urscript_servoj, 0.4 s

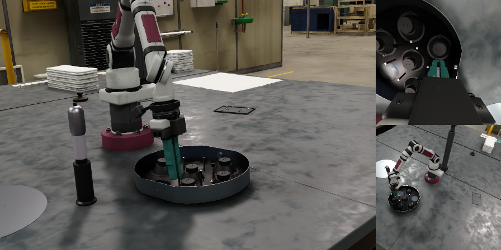R joints 21 43 98 -4 40 -49, 425 -147 52, 11 3 -99, 21 -98 0, 6. Camera 1169 -741 435, -73 63 -27, 66 75 -5
servoj([0.3699, 0.7457, 1.7034, -0.0640, 0.7007, -0.8495])
rq_move(235)

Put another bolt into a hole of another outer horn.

servoj([0.3688, 0.7528, 1.7047, -0.0679, 0.6903, -0.8408])
rq_move(241)
